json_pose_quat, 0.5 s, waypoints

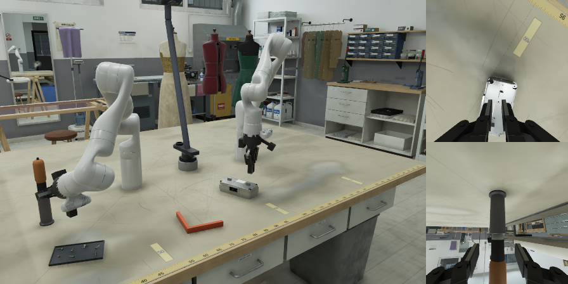R 259 -690 135, -88 -23 -42, 26 -97 0, 59. L 435 42 124, 0 -1 -100, 51 -86 0, 16. Camera 1424 -866 599, -78 56 -27, 58 81 0
{"right": {"position": [0.259, -0.690, 0.135], "rotation": [0.068, 0.836, 0.109, -0.533], "gripper": 0.059}, "left": {"position": [0.435, 0.042, 0.124], "rotation": [0.002, 0.964, 0.265, -0.003], "gripper": 0.016}}

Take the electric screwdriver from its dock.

{"left": {"position": [0.440, 0.083, 0.160], "rotation": [0.003, 0.821, 0.571, -0.004]}}
